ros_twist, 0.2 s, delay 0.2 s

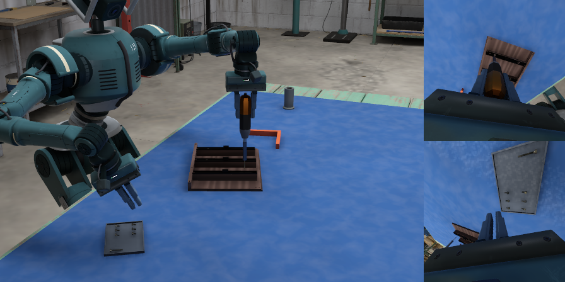R 526 -353 82, 18 41 -89, -59 -68 -43, 8. L 581 47 217, -1 1 -100, -76 -65 0, 32. Base. Camera 1478 -1224 747, -58 73 -37, 78 62 -1

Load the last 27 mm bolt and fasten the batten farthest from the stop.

right_twist: {linear: {x: 0.034, y: -0.101, z: -0.030}, angular: {x: -0.20, y: 0.63, z: -1.53}}
right_gripper: {position: 0.009}
left_twist: {linear: {x: 0.000, y: 0.000, z: 0.000}, angular: {x: 0.00, y: 0.00, z: 0.00}}
left_gripper: {position: 0.000}
cmd_vel: {linear: {x: 0.000, y: 0.000}, angular: {z: 0.00}}
